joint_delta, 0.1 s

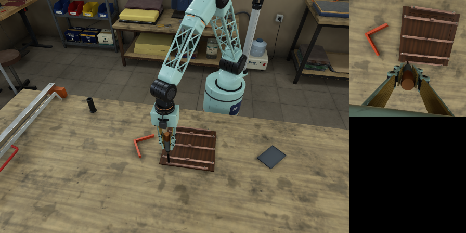R joints 75 32 103 5 43 -29, 241 -725 171, 7 -2 -100, 77 64 4, 30. Torso joints 10. Base. Camera 856 -1169 1120, -56 45 -70, 63 78 0

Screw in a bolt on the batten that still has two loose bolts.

R500500502499497501470 B500500500
